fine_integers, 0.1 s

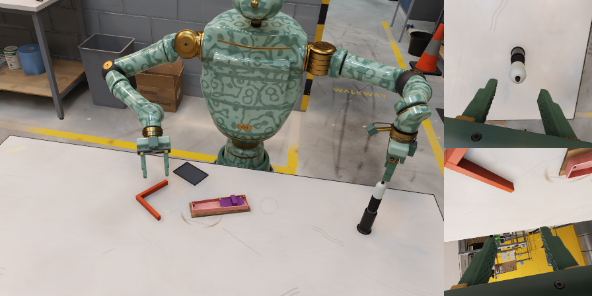R 501 -255 896, 78 29 -56, -35 94 0, 60. L 479 454 1021, 0 1 -100, -97 26 0, 56. Base. Camera 1409 75 1739, -79 -10 -61, -16 99 5
50136,-25538,89561,-3832,21383,2007,5999,47877,45399,102082,-19120,24826,61,5618,0,0,0

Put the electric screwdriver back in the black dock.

done
